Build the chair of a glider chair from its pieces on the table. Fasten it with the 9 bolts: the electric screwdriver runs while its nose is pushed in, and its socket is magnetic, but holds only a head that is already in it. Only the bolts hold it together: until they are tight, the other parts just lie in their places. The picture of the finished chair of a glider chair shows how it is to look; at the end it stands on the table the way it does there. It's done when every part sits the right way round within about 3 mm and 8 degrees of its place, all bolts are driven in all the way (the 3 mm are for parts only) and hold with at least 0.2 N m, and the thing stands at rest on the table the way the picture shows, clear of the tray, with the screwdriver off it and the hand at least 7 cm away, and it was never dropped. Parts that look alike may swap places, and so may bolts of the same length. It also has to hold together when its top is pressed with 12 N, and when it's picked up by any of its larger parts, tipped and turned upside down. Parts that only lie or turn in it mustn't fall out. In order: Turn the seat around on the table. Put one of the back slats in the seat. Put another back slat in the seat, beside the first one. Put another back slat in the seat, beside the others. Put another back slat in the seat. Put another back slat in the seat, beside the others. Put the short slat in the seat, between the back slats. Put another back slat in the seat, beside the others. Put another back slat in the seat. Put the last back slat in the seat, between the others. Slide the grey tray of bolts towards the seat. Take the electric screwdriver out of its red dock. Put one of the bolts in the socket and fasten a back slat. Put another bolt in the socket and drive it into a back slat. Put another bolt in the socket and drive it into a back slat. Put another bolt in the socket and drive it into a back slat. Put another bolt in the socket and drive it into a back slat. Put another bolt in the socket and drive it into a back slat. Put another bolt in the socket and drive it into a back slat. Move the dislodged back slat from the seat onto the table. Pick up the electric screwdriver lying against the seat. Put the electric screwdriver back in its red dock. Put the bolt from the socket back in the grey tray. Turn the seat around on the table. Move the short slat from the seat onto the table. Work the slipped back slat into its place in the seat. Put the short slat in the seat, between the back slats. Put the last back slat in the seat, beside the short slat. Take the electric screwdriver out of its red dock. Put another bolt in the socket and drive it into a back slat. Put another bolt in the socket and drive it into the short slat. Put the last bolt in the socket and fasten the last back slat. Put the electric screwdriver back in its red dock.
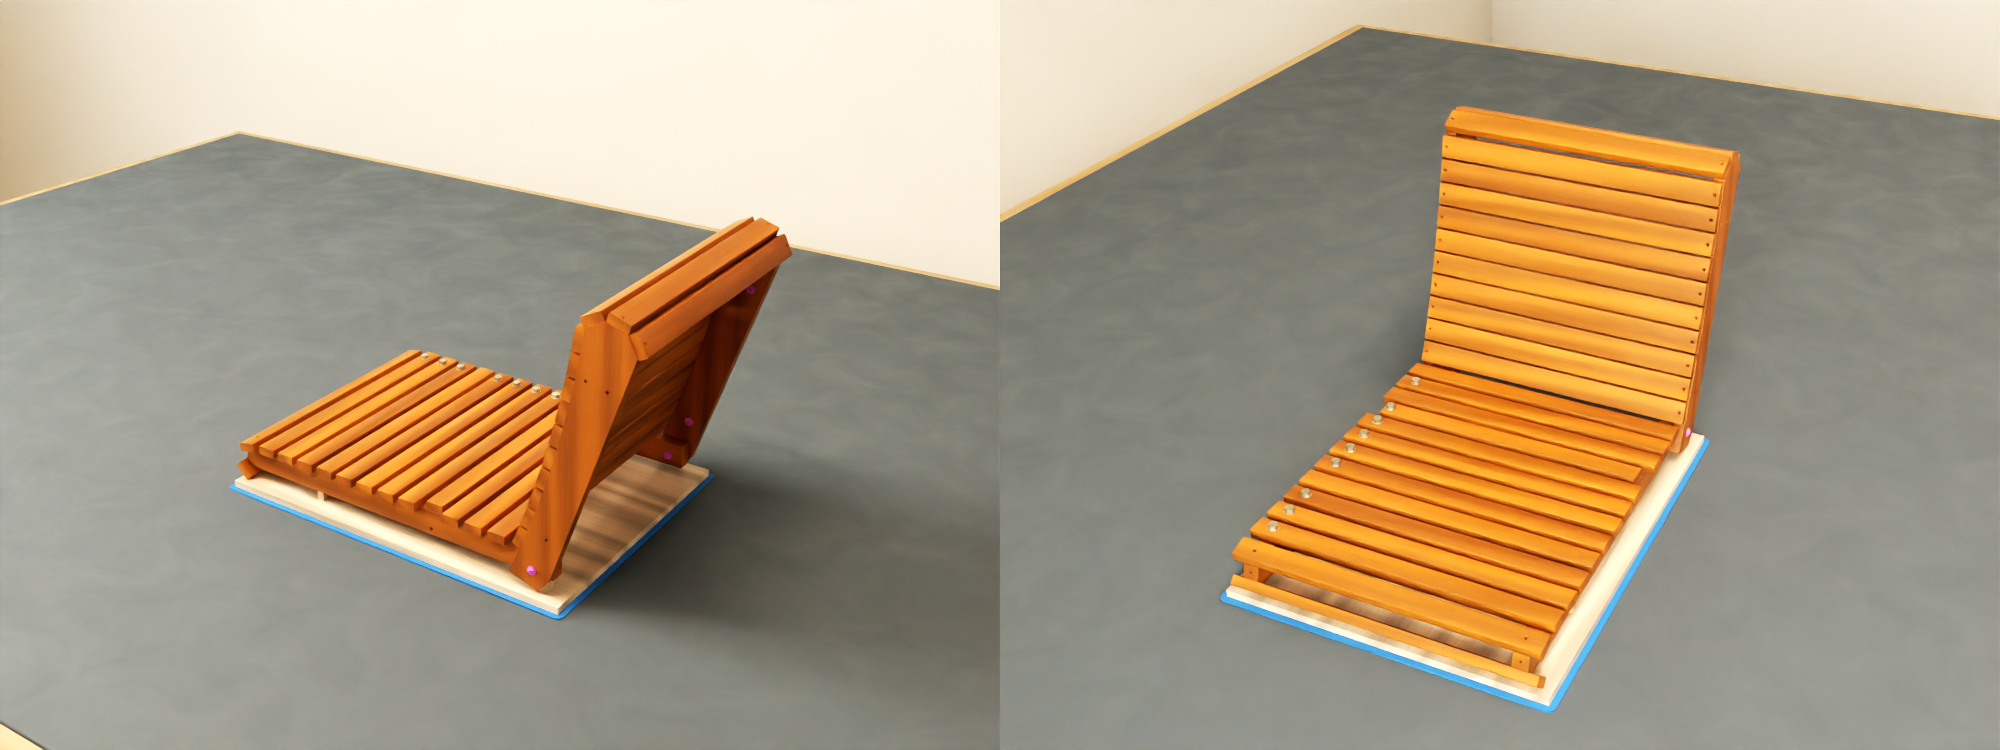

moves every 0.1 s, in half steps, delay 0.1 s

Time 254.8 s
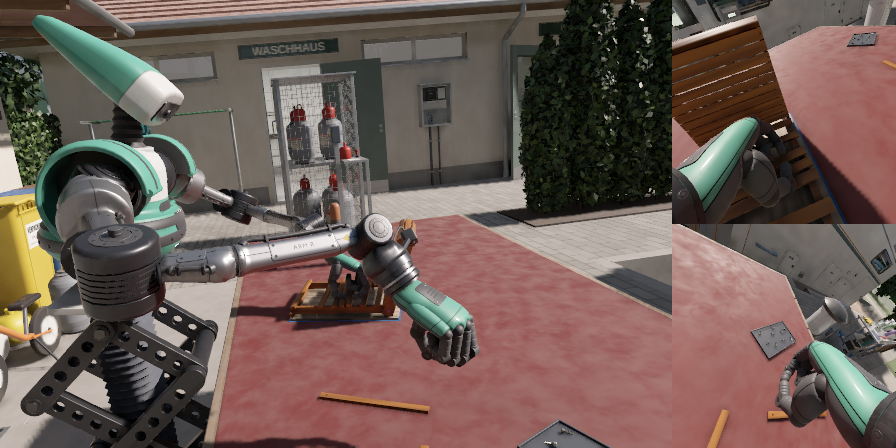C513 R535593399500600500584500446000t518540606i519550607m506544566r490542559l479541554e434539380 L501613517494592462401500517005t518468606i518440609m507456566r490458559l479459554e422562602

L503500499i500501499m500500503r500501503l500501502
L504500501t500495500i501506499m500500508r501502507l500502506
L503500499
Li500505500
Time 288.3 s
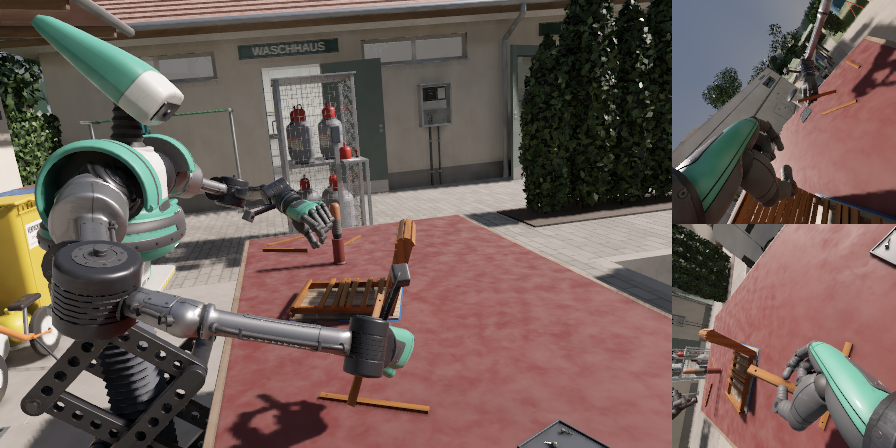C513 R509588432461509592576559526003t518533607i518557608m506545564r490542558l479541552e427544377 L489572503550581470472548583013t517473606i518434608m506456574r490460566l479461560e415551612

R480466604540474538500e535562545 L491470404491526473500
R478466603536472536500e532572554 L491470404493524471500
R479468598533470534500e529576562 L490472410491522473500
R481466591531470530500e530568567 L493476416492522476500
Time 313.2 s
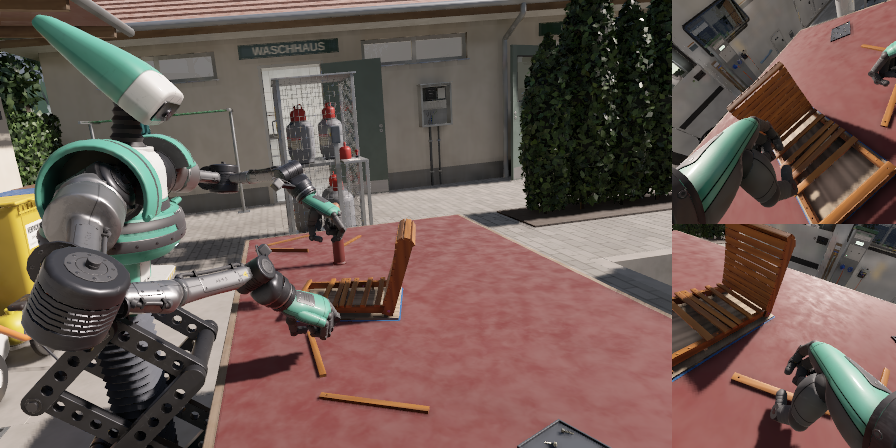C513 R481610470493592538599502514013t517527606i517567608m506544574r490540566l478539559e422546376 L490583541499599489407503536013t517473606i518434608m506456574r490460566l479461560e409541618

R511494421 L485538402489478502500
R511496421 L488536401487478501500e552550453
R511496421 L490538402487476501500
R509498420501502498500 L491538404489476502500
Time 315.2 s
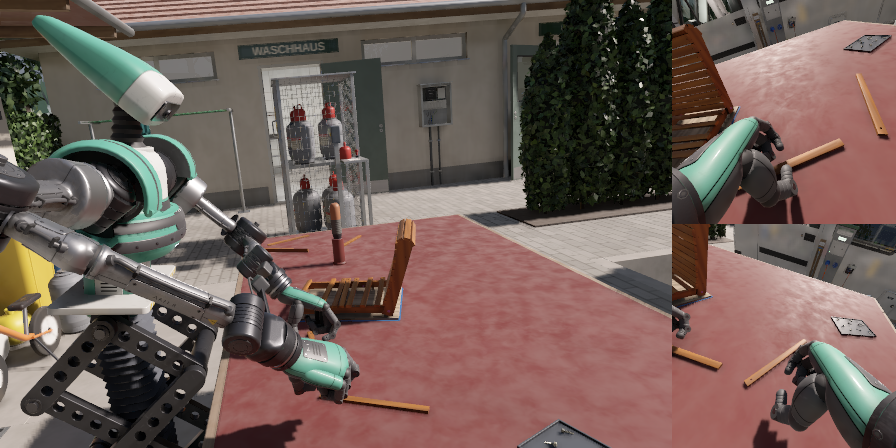C513 R488608415493592539599502513013t517527606i517567608m506544574r490540566l478539559e404513370 L482617471508593463402501481013t517473606i518434608m506456574r490460566l479461560e431579567

hold
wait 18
L500504500
L497508501
L497512501499500502500
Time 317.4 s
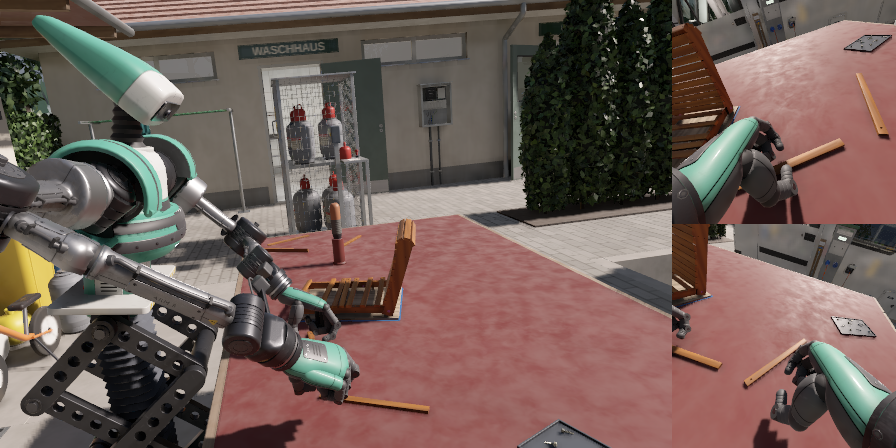C513 R488608415493592539599502513013t517527606i517567608m506544574r490540566l478539559e404513370 L482618471508593464402501481013t517473606i518434608m506456574r490460566l479461560e431579567

L500510500
L500510500
L500510500
L500510500
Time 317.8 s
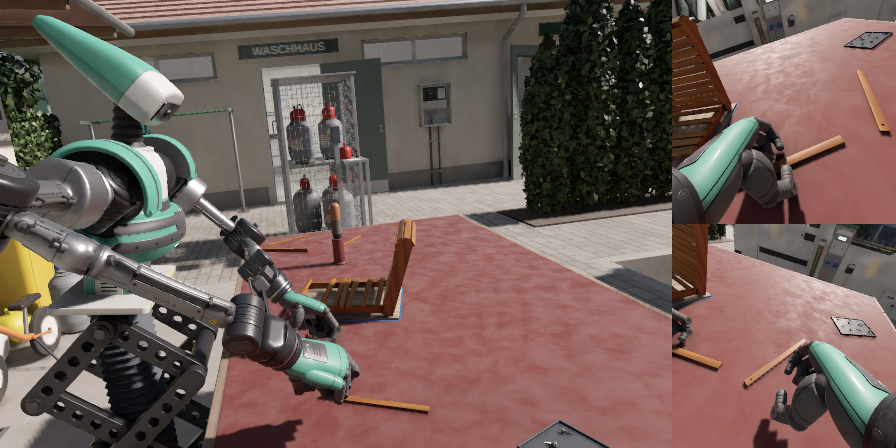C513 R488608415493592539599502513013t517527606i517567608m506544574r490540566l478539559e404513370 L482620471507593463402500481013t517473606i518434608m506456574r490460566l479461560e430579567

L500508500
L498506499
L500504500
L500504500
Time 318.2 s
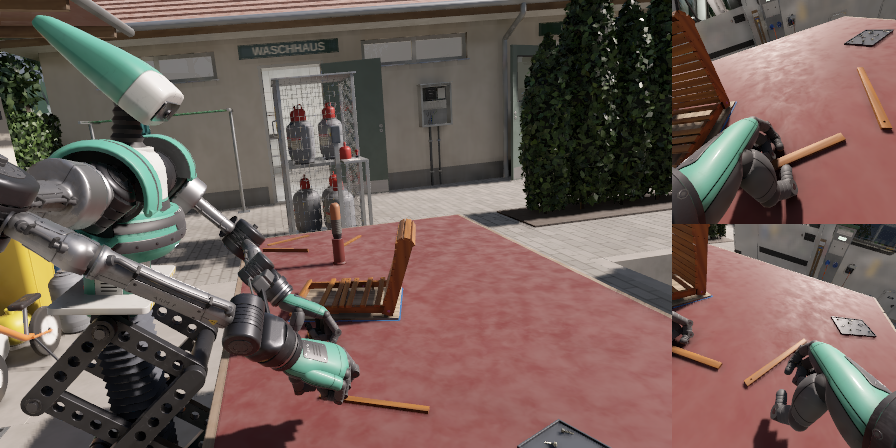C513 R488608415493592539599502513013t517527606i517567608m506544574r490540566l478539559e404513370 L482621471507593463402500481013t517473606i518434608m506456574r490460566l479461560e429580566

hold
L499502502
L500502500
L500504500
L500500500i499500500
hold
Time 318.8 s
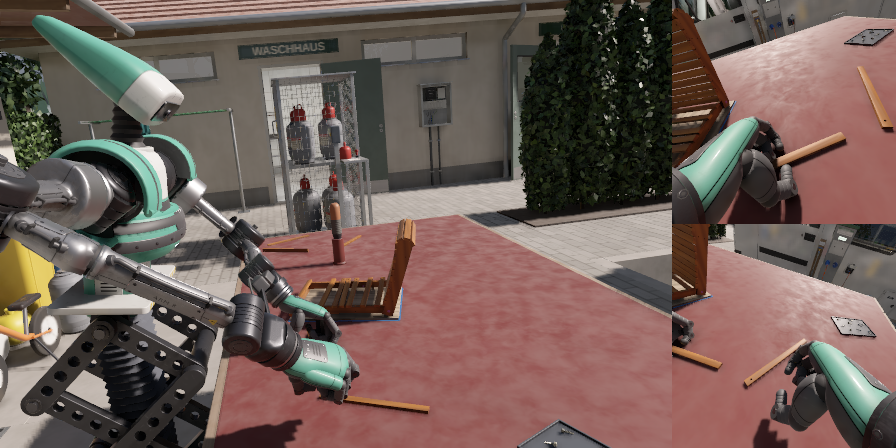C513 R488608415493592539599502513013t517527606i517567608m506544574r490540566l478539559e404513370 L482622471507593463402500481013t517473606i518434608m506456574r490460566l479461560e429580566

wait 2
Li500499500
hold
Lt500500501
L498498499
L498496499
L498496499t500495500i500505500
L500496500
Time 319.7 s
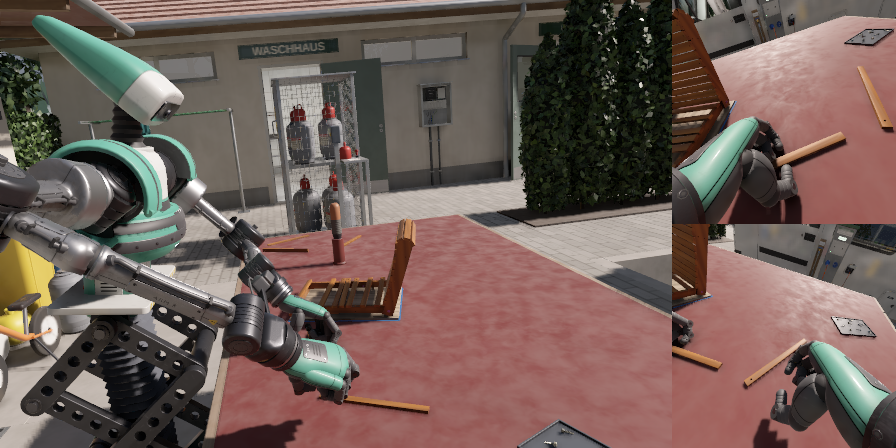C513 R488608415493592539599502513013t517527606i517567608m506544574r490540566l478539559e404513370 L482622471507593463402500481013t517473607i517433608m506456574r490460566l479461560e429580566

Li501505500
Li501505500
Li501505500
Lt500499500i500505500
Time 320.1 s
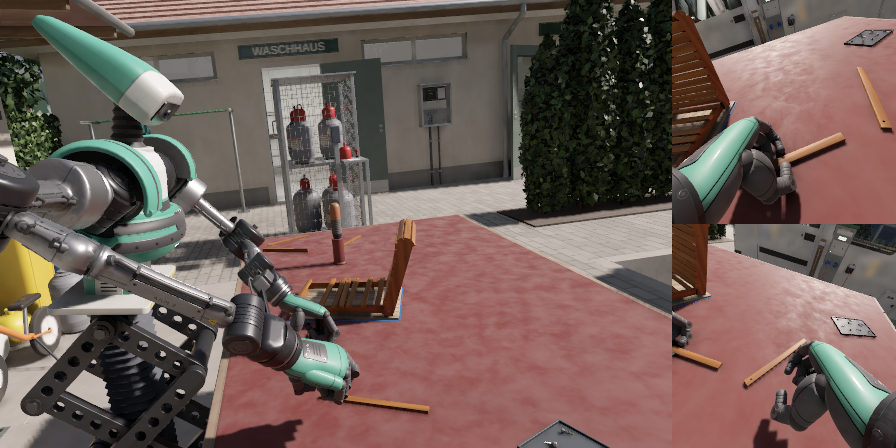C513 R488608415493592539599502513013t517527606i517567608m506544574r490540566l478539559e404513370 L482621471507593463402500481005t517468607i518439608m506456574r490460566l479461560e429580566

Lt500497500i500505500
Lt500496500i500505500
Lt500501499i500501499
Lt501498498i501503498m500500498r500500499l500500499
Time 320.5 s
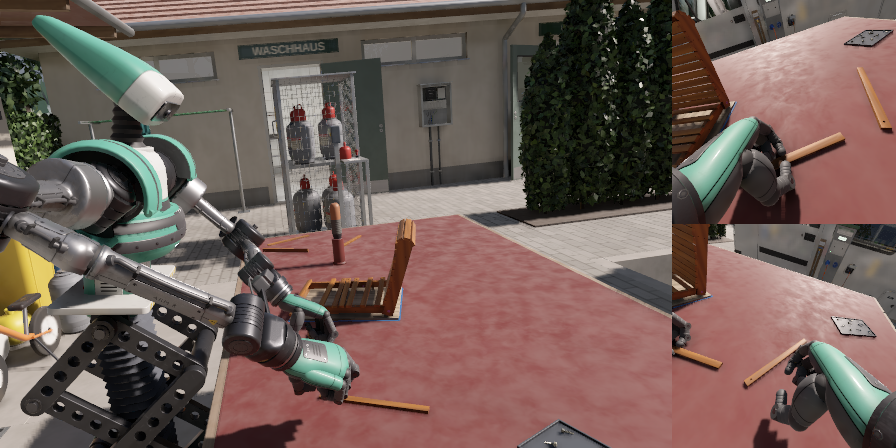C513 R488608415493592539599502513013t517527606i517567608m506544574r490540566l478539559e404513370 L482621471507593463402500481002t517467607i518443609m506456574r490460566l479461560e429580566

Li501503497m500500497r500500497l500500497
Lt500496498m500500497
Li500504498m500500497r500500497
Lm500500497r500500497l501499498
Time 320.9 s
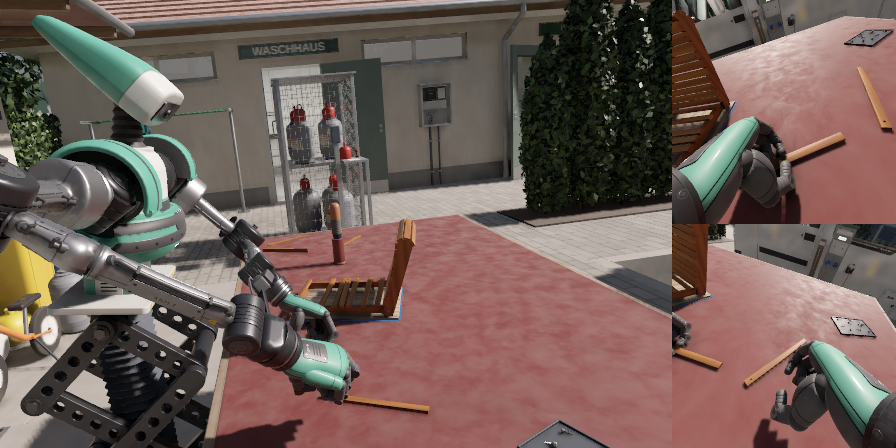C513 R488608415493592539599502513013t517527606i517567608m506544574r490540566l478539559e404513370 L482621471507593463402500481002t518467607i519443608m506456572r490460564l479461557e429580566

Lm500500497l501499498
Lm500500497r500499497l500499498
Ll500499498
Lm500500498
hold
